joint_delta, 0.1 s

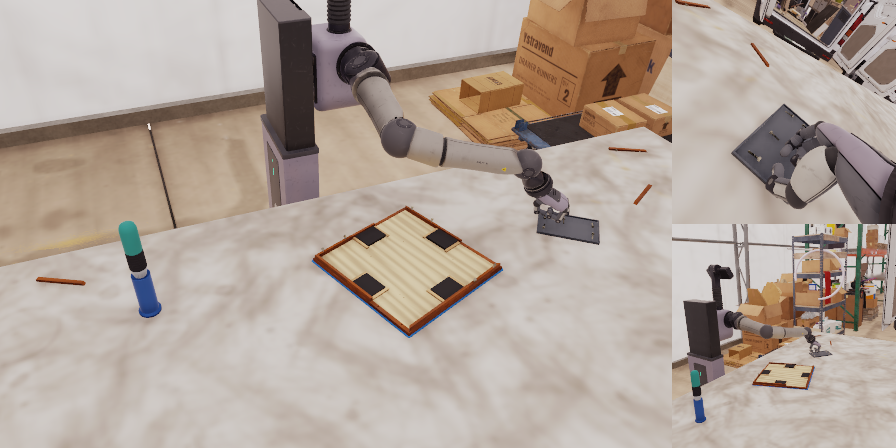R joints 119 104 54 78 -90 -47 16, 396 -580 26, 8 25 -96, 81 -59 -8, 5, tips 14 27 90, 15 52 92, 5 37 62, -8 34 55. Torso joints 668. Base. Camera -500 -1507 914, 27 75 -61, 94 -34 0

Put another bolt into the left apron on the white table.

R496493487511498516514499t500500500i500500500m500500500r500500500 B500500500
